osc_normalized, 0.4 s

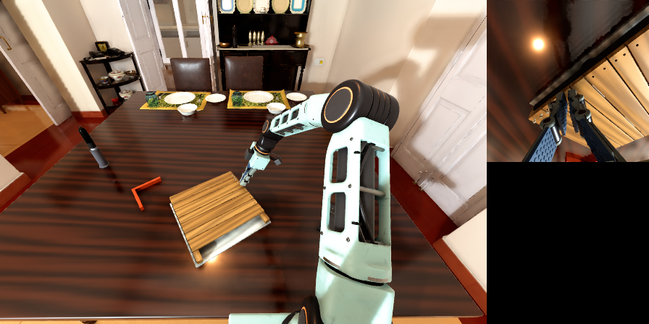R 585 128 75, -1 38 -93, -100 -7 -2, 6. Base. Camera 4 134 689, 75 -1 -66, -1 -100 0

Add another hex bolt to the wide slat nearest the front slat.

[0.000, -0.001, -0.014, 0.000, 0.000, 0.000, 1.00, 0.000, 0.000, 0.000]
